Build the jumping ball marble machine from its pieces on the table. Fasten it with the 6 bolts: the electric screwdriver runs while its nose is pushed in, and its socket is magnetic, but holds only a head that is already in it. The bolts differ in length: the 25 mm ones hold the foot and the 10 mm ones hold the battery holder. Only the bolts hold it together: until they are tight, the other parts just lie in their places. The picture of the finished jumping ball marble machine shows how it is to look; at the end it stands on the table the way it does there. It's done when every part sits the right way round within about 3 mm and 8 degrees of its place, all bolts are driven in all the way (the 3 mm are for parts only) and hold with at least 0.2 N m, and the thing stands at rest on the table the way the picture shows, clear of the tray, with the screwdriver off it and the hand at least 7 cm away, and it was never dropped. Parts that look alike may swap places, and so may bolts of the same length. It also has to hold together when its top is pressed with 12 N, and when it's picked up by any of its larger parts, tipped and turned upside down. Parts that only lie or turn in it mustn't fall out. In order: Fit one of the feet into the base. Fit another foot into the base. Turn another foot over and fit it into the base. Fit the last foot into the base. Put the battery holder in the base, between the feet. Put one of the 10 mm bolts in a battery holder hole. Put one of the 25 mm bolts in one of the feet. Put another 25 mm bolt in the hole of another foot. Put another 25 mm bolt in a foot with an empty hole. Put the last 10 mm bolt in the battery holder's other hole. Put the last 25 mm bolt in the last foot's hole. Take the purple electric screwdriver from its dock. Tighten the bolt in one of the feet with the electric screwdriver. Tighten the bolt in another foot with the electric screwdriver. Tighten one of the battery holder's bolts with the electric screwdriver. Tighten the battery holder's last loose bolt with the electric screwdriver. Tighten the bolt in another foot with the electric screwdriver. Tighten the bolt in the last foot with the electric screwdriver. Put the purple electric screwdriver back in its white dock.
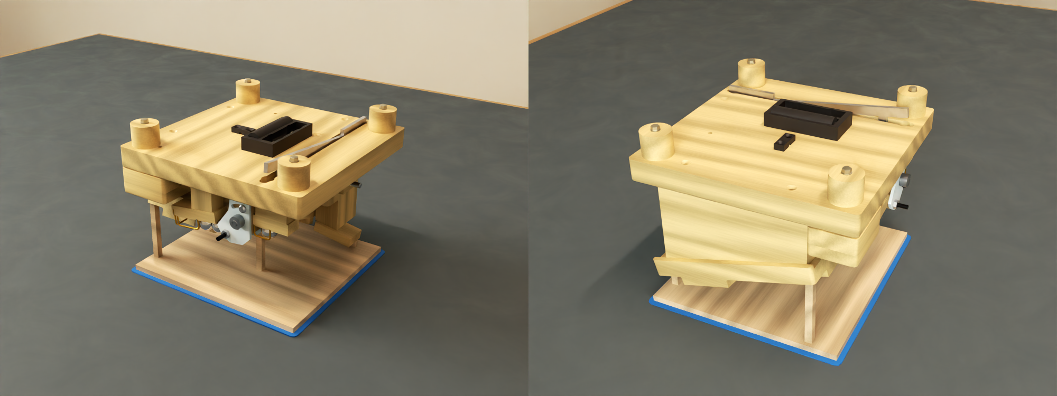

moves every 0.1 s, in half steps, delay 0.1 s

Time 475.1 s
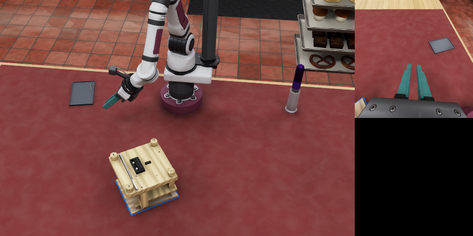C544 R432769542440576526537498593013

R465520590492538478500
R464518589491536479500
R464520589491536479500
R464522589489536480500
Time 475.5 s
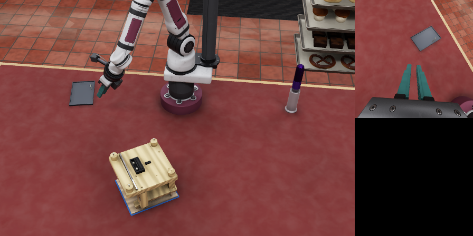C544 R424774562464587533560495580013

R464522589488536482500
R462524590486536480500
R462528590486534480500
R461534591486534483500
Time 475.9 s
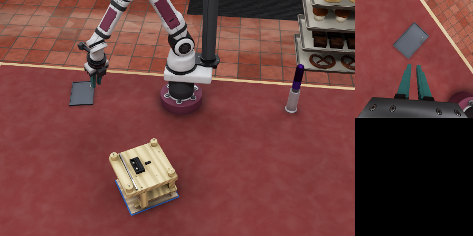C544 R416779582488595530578491561013

R459538590486534486500
R461544585486532489500
R464550576486528489500
R469554561487526490500
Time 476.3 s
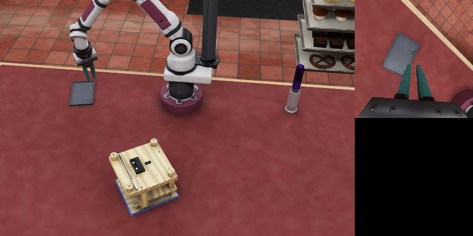C544 R407788602506598518590487542013

R478554543491522495500
R487550526493514498500
R493538511497506500500
R497522503
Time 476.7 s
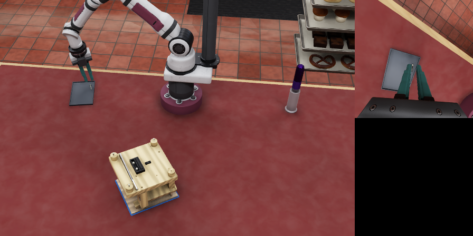C544 R402799612515599507595484528013

R500510500
hold
hold
hold
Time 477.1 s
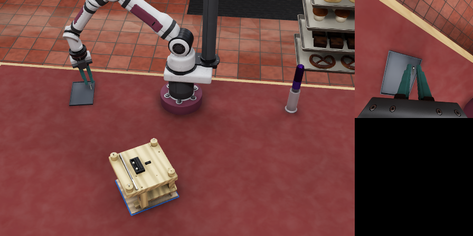C544 R402802612514599507595484528013

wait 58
R500504500500500500497
R503510497
R503514497
R502512499500498500500
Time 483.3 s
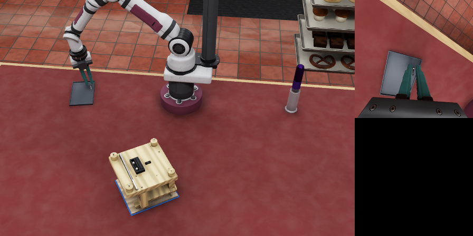C544 R402803612514599507595484528010

R500506500
R500502500
R500500500500500500497
hold
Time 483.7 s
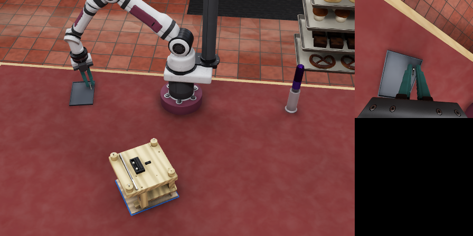C544 R402805612514599507595484529010

hold
R500502500500500500497
hold
hold
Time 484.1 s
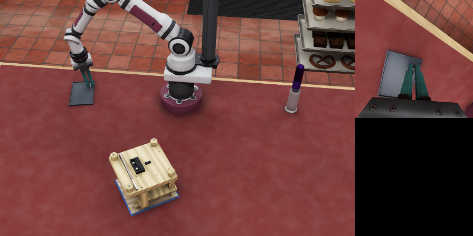C544 R402805612514599507595484529006

R500502500500500500508
hold
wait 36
R500494500500500500505
R500484500
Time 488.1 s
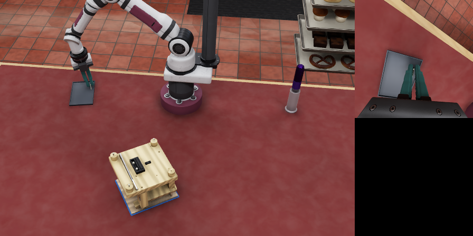C544 R402805612514599507595484529006

R503468495503496500500
R511450486508488504500
R522438470512480506500
R532436451515474509500
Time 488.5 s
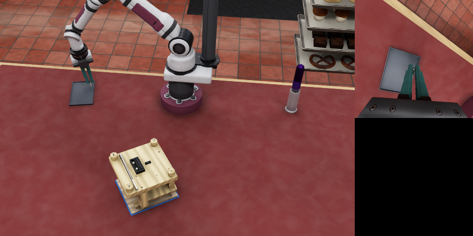C544 R404798610512599511594485532006

R541440436516470510500
R547446428517468512500
R550452426517468512500
R552454424516466513500
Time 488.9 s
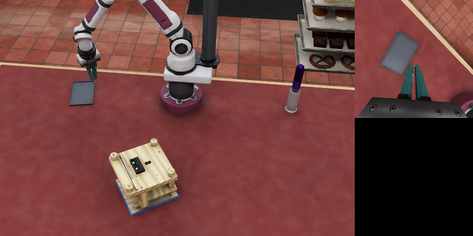C544 R412784597499597525586488550006

R552458422515464516500
R551464423514464517500
R548468425511466517500
R543470426511466517500
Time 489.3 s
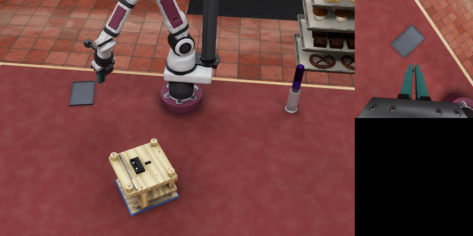C544 R423774579477591535571491570006

R540474429511468517500
R539476430508468517500
R539478427507468518500
R540478429507468518500
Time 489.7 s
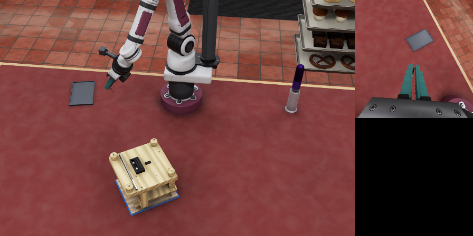C544 R433768563456583534552493585006

R542478428505468519500
R542478425504466520500
R544478418505464522500
R549478411503462523500
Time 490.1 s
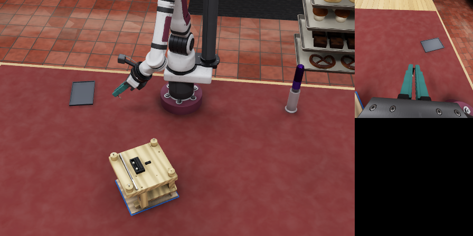C544 R443762546435572525531495595006

R553478406502462524500
R554478402500460526500
R555478399499460527500
R555480399496460527500
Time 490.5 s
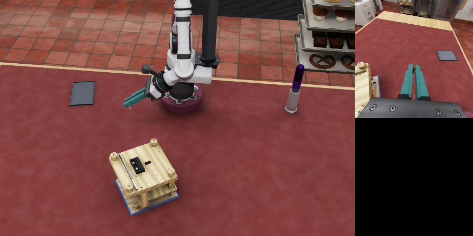C544 R455757526418557505504496600006

R558482399495458525500
R559484398493460526500
R559486398492460525500
R560490400490460523500
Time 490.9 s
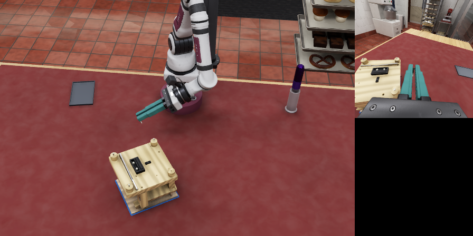C544 R468753505411540479476497597006

R563494400490462523500
R566498400489462522500
R567506405488464520500
R564518410487466519500
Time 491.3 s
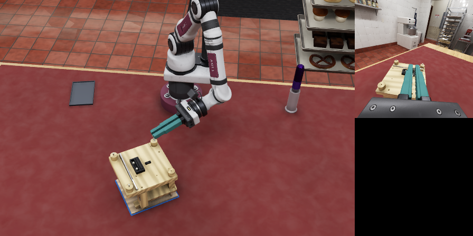C544 R482752484415522453451497587006

R552530424487470516500
R538540449492476512500
R525542470495484507500
R510534487497492503500
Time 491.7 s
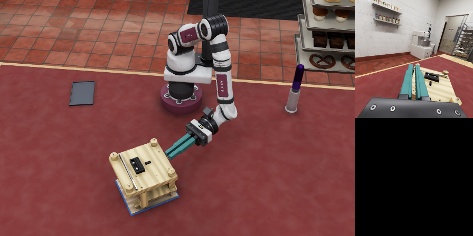C544 R493758468424507435435496576006

R502522499
R500510500
hold
hold
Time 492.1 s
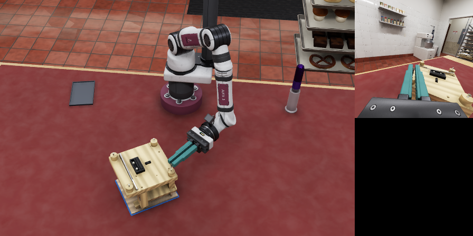C544 R495763467427506432432497573006

hold
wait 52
R500502500501500502500
R500502500503500503500
R500502500
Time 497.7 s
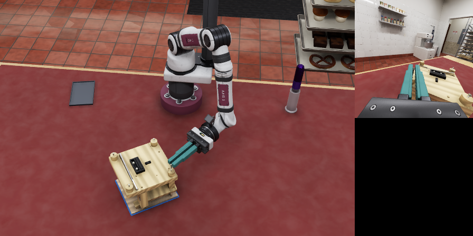C544 R495763467427506432432496573006

hold
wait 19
R500502500
R500504500
R500504500
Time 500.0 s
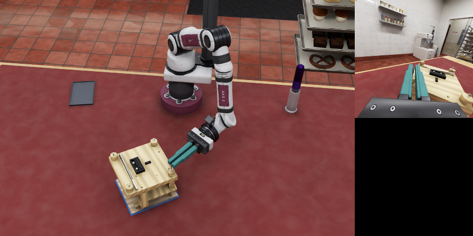C544 R495764467427505432432495573006

R500504500
R500504500
R500508500
R500510500
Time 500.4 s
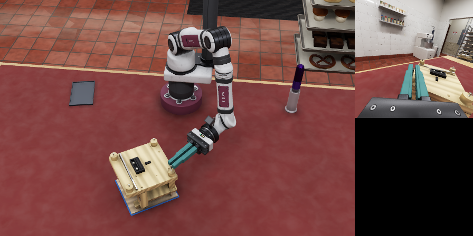C544 R495764467427505432432495573006

R500510500
R500512500
R500512500
R500510500499500498500
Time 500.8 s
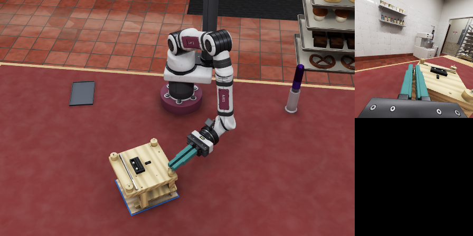C544 R495767467427505432432495573006

R500508500
R500506500
hold
R500502500
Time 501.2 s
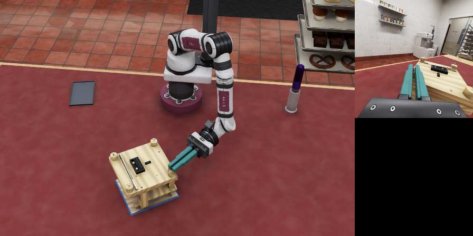C544 R495768467426505432432496573006

hold
hold
hold
hold
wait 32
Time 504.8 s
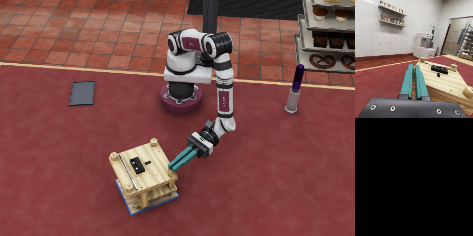C544 R495768467427505432432496573006

hold
hold
hold
hold
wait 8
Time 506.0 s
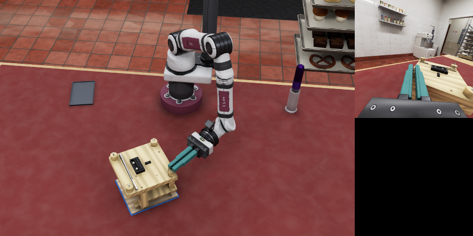C544 R495768467427505432432496573006

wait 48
R500502500500500500514
R500502500500500500505
hold
hold
hold
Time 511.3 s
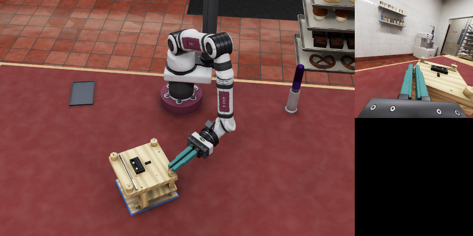C544 R495768467426505432432496573006

hold
hold
hold
hold
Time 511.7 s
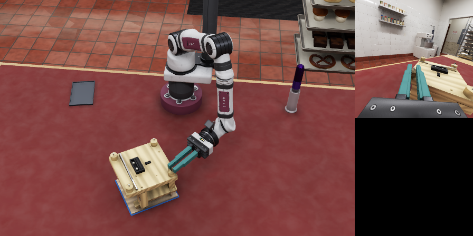C544 R495769467427505432432496573011

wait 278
R500494500
R500482500502498499539
R507468505507498497500
R517456515513498494500
